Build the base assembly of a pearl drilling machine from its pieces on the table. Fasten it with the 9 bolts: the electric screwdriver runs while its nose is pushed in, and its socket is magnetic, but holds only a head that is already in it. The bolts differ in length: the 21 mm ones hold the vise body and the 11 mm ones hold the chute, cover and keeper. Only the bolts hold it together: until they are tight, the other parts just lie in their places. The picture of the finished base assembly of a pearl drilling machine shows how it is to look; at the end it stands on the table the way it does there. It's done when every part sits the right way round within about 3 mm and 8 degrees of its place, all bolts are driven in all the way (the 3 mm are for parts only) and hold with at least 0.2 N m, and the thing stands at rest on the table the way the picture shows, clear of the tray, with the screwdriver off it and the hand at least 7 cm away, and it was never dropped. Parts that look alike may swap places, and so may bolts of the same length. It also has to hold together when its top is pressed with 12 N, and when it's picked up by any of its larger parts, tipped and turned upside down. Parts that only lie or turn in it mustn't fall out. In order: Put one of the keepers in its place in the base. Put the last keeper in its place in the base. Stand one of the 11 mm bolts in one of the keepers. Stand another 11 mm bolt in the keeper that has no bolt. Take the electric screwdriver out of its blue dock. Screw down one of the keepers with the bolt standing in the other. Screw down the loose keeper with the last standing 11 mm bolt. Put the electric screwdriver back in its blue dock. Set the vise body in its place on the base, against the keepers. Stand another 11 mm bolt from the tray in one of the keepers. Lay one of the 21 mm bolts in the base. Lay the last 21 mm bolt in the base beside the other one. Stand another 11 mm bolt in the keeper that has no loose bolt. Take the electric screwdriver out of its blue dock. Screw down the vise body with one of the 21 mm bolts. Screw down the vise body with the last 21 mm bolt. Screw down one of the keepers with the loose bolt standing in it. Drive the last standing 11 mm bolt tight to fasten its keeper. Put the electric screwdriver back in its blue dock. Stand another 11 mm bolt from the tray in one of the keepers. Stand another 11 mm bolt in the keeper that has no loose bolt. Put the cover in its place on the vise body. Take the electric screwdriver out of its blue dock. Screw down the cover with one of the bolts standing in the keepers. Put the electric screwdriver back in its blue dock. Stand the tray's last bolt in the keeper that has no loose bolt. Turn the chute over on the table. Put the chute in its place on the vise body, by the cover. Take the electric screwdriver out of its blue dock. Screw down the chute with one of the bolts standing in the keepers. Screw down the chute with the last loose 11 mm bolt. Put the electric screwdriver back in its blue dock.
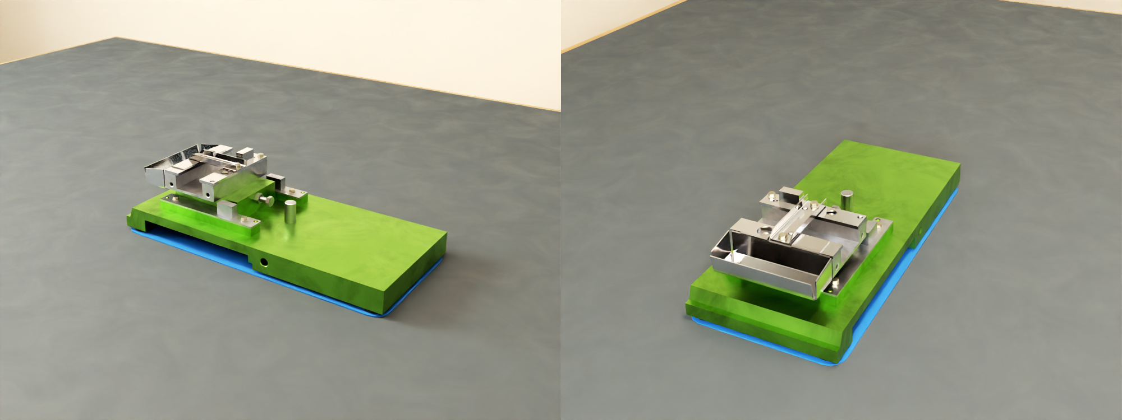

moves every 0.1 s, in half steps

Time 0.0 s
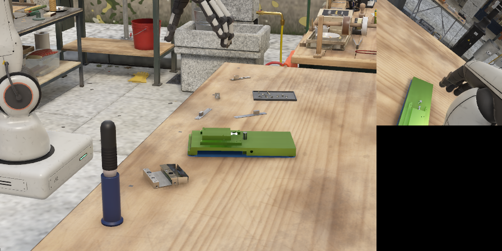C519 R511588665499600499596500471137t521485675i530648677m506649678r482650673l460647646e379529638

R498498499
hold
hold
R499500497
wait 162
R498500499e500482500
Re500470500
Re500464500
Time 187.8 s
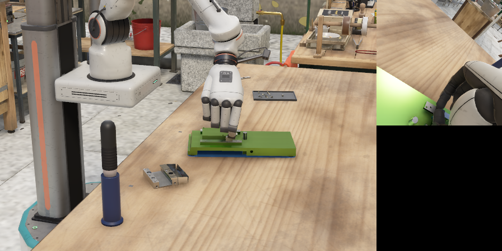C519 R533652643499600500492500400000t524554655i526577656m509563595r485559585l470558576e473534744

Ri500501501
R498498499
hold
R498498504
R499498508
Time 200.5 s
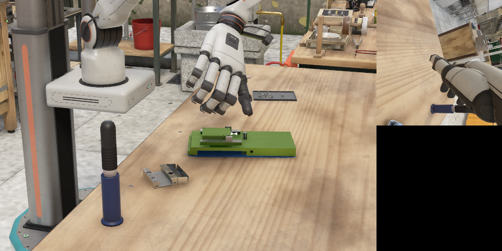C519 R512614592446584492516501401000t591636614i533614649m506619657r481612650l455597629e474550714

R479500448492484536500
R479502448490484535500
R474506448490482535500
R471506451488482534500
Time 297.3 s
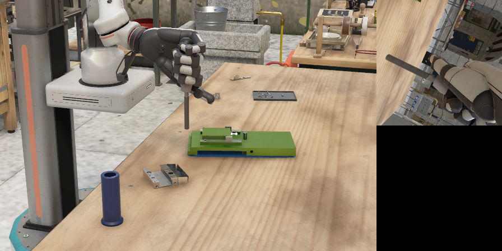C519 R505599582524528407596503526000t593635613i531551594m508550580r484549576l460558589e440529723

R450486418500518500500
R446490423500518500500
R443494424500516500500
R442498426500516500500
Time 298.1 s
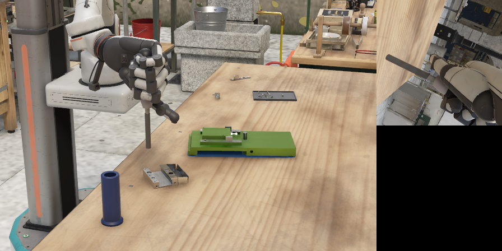C519 R479597547501528404600504502000t593635613i531551594m508550580r484549576l460558589e437543705

R438498435500512500500
R443504445500508500500
R453508456500506500500
R467512469
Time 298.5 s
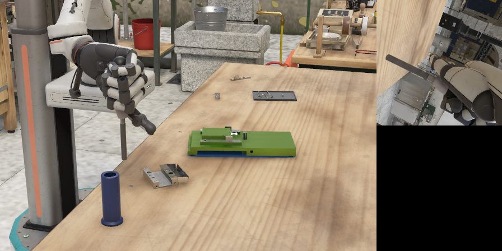C519 R466599533495528404600504496000t593635613i531551594m508550580r484549576l460558589e433554697

R485508485
hold
hold
R500496504500500500500
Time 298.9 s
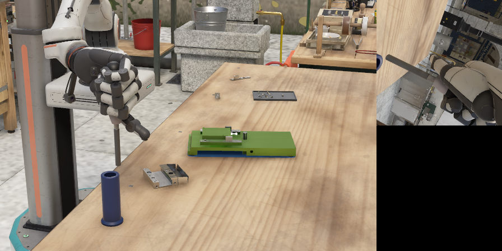C519 R464600531495528404600504496000t593635613i531551594m508550580r484549576l460558589e433557695

hold
hold
hold
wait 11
R493498501
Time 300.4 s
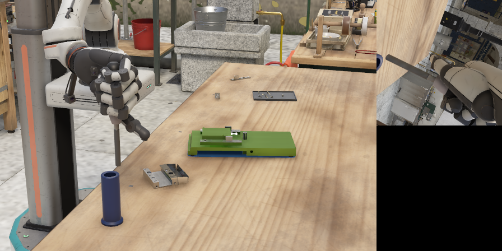C519 R464600531495527404600504496000t593635613i531551594m508550580r484549576l460558589e433557695

R483498495
R478502491
R485506494
R492514499501500498500
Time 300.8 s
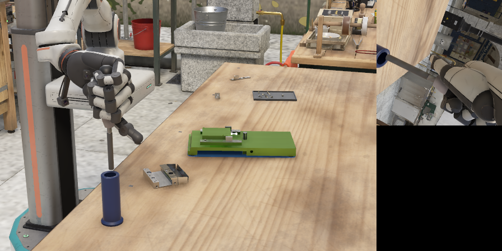C519 R460601529495527404600504496000t593635613i531551594m508550580r484549576l460558589e431560693

R496522500
R497534501
R498544504
R500552506
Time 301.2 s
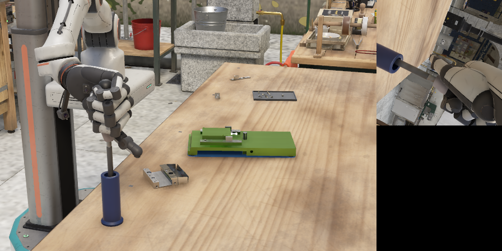C519 R460610529495527404600503496000t593635613i531551594m508550580r484549576l460558589e431562692

R500558506
R500554504
R500546504
R503534503
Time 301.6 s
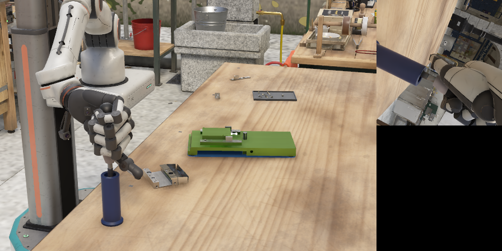C519 R460622529495527404600503495000t593635613i531551594m508550580r484549576l460558589e431566690

R503524503
R501512503
hold
hold
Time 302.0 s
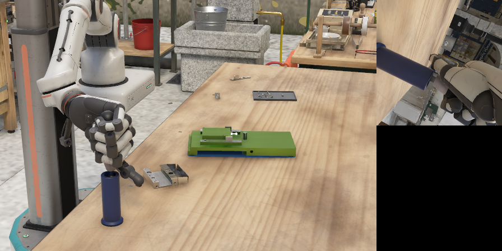C519 R460625529495527404600503496000t593635613i531551594m508550580r484549576l460558589e431568689

R500496504
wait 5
R498498504
R497500503
R494504504
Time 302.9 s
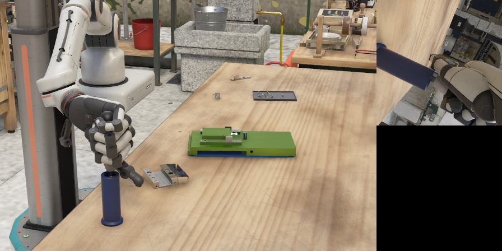C519 R460625529495527404600503496000t593635613i531551594m508550580r484549576l460558589e431568689

R496506505
R499494502
hold
hold
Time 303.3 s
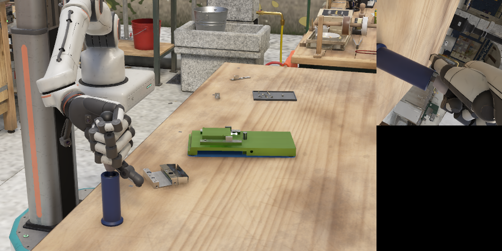C519 R460625529495527404600503495000t593636612i531551594m508550580r484549576l460558589e431568689

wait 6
R498498504m499501497
Ri500505512m499501516r500501516l500502507
Ri500527540m499518551r500516548l499517528
Ri502558551m499557572r498553569l496533536
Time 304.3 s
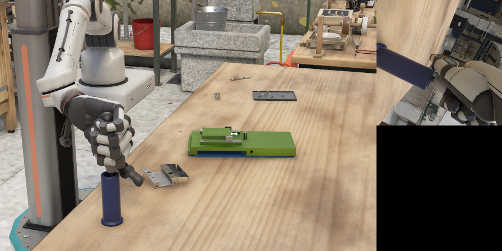C519 R460625529495527404600503495000t592636613i531557612m507552602r484550597l460561601e431568689

Ri502553534m500560555r497561553
Ri502530513m500548523r498537520l497518510
R498498504497500501500i501513503m500521505r499514504l498511504
Rm500509502r500506501
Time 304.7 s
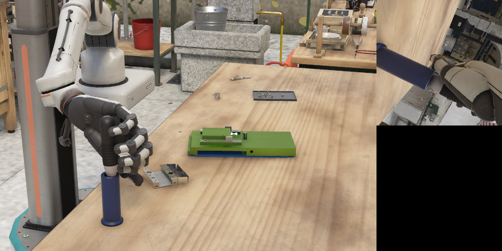C519 R460625529495527404600503496000t591636613i533609648m507616657r482605648l455593628e431568689

R499498502500500500500m500504501
Rl500501500
hold
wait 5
Rt500499501
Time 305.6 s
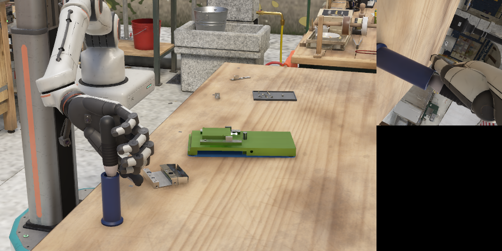C519 R460625529495527404600503495000t591636613i533614648m507620658r481611650l455598629e431568689

R502496510
R512490529498500499500t501499501
R519482547t501500500
R521478559496498498500
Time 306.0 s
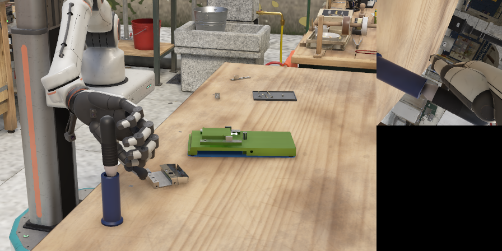C519 R463623536495526404600503496000t592635614i533614648m507620658r481611650l455598629e432561693

R517478563
R512478564499500497500t499500499
R508474564
R506476563
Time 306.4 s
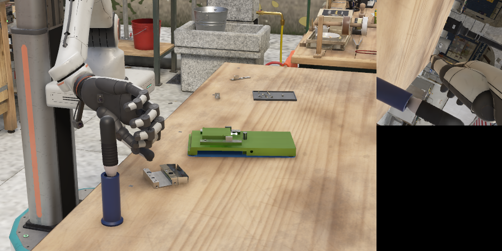C519 R465618550496525403600501496000t591636613i533614648m507620658r481611650l455598629e432548701

R507476561500500500500
R506478559
R503480554
R503484545
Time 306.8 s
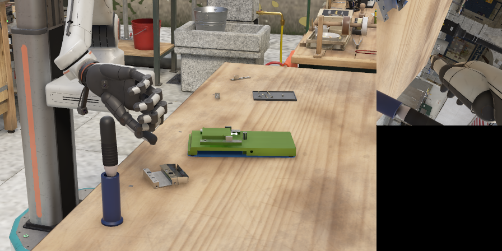C519 R466614562496524403600501496000t591635613i533614648m507620658r481611650l455598629e433538711

R501490533
R499494517
hold
hold
hold
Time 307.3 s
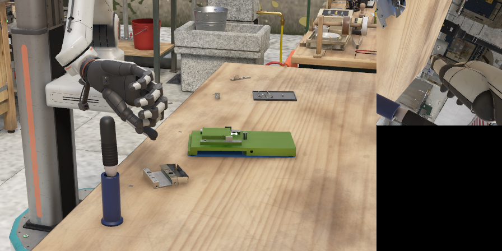C519 R466613565496525403600501496000t591635613i533614648m507620658r481611650l455598629e433535714

R501498503
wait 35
Rt502499501i500501502
Rt515478515i500506513m500503503r500496499l500499500
Rt513435543i500518526m501511511r500479492l502491497
Rt478395559i501532523m501518516r502457474l506474487
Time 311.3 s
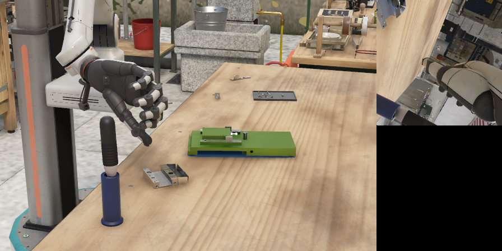C519 R466613565496525403600501496000t606610631i533624665m507624663r481603647l455595629e433535714

Rt419377544i501527511m502518513r504456458l511463468
Rt427421521i500510502m501517508r503471457l510469464
Rt452457500i500500501r502489473l510487475
Rt484485497
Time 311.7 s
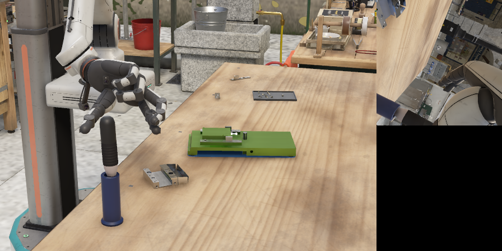C519 R466613565496525403600501496135t530492678i534649677m509648677r485558598l468555591e433535714

Rt492492498r501499496l502500494
hold
Rl501500498
Rl501500499
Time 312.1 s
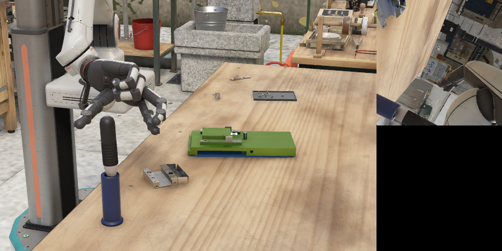C519 R466613565496525403600501496137t522484675i534646678m509649677r486557594l470556585e433535714

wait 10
Rt500503501i499500500m500498500
R505492509503504497500t500511501i500494500m500493500
R513482521512508492500t500515501i500489500m500488500
R523476529521516485500i501490499m500487500
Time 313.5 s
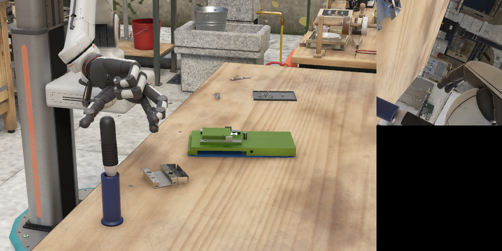C519 R467612567494529404600498493124t522495677i533639678m509642677r486557594l470556585e434533716

R525478528528524479500t499504500i500497500m500494501
R526484526534530475500t499502500i500499500
R526486526536534472500t499500500i500498500m500498500
R523486527534538471500
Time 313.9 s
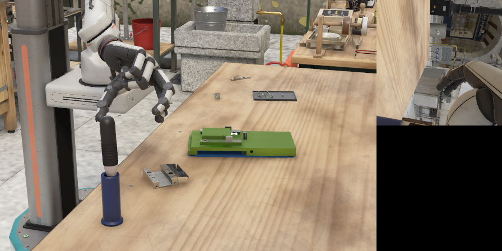C519 R472610573482553417594484470113t521500677i534634678m509635678r486557594l470556585e438528724

R521488528532542470500m500498500
R519490527530544469500t501500500
R518494525528542470500
R515494521523538475500
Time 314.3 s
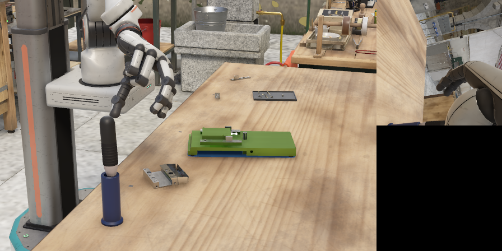C519 R476610579474575440574475437112t521500677i534633678m509633678r486557594l470556585e442525729

R511496515517530481500
R506496511511526485500
R507496509508524486500
R508496512511528485500
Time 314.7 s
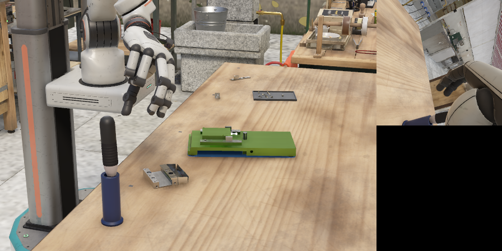C519 R478610583474585454555474420112t522500677i534633678m509633678r486557594l470556585e444525729

R509500519516538478500
R511500524515548474500
R510502524515552474500
R510504524515552476500
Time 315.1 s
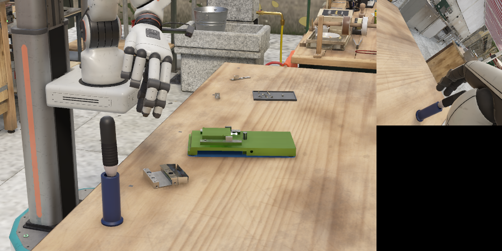C519 R480611588479594473520477405112t522500677i534633678m509633678r486557594l470556585e447526729

R510508524513554475500
R510510524510554476500
R510512524509554478500
R509514525508556482500
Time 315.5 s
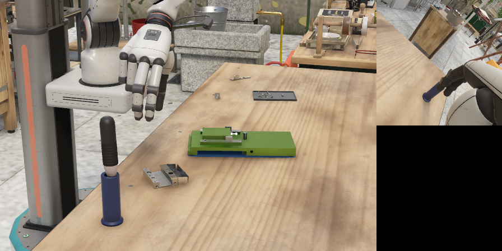C519 R483614593490599487475485404112t522500677i534633678m509633678r486557594l470556585e451528727

R508518527507556483500
R507520529507558483500
R507522529504558484500
R507528531504558486500
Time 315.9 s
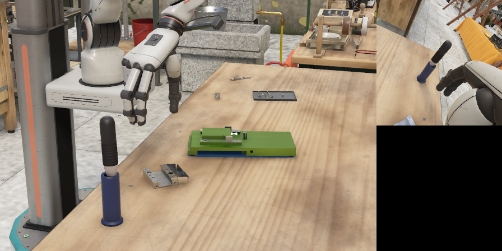C519 R485618599500600493435494424112t522500677i534633678m509633678r486557594l470556585e456532723

R509536534505558489500
R511546535505554493500
R509556536505550498500
R508568534508536501500
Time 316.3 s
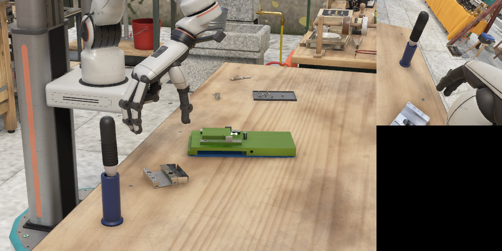C519 R487628606504600493409501458112t522500677i534633678m509633678r486557594l470556585e463539717

R506574526511518505500
R504570517511506505500
R501556509509500504500
R500534504
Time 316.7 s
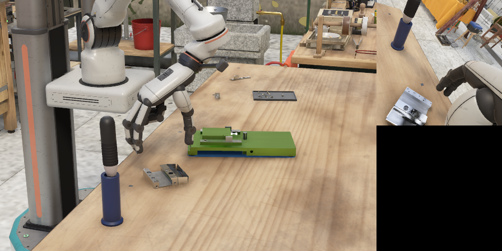C519 R488643610500600500406500466112t522500677i534633678m509633678r486557594l470556585e467547712

R499514502
R499500502
R498496504500500500500
hold
hold
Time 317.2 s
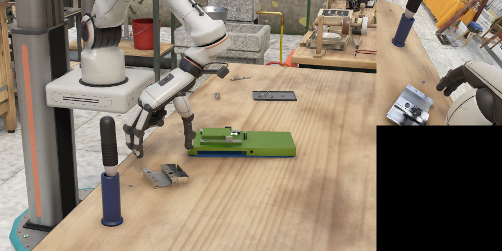C519 R488645610500600501406500465112t522500677i534633678m509633678r486557594l470556585e467547711

R499498502
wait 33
R501506487
R505516467500498500500
R508528460
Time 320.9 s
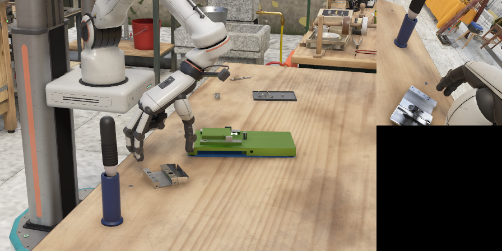C519 R489647607500600501406500465112t522500677i534633678m509633678r486557594l470556585e468551709

R507530462498498499500
R505528472498498499500
R500524485
R498514495
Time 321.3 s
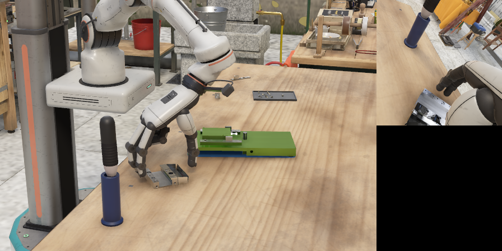C519 R490654601500600502407500464112t522500677i534633678m509633678r486557594l470556585e470560703

R498502499
R499498502
hold
hold
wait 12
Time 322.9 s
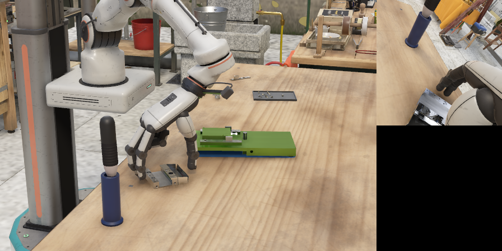C519 R490654600500600501407500464112t522500677i534633678m509633678r486557594l470556585e470560703

R499502502
R497506501
R497508501
R497506501
